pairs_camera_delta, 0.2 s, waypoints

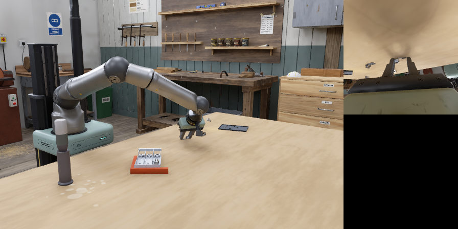R 66 102 1431, -22 62 75, -93 8 -35, 33. Base. Camera 430, 0 -98 -22

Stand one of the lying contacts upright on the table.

position x=+0 y=+1 z=+0 grip=-3 | base forward=+0 left=+0 turn_left=+0.0
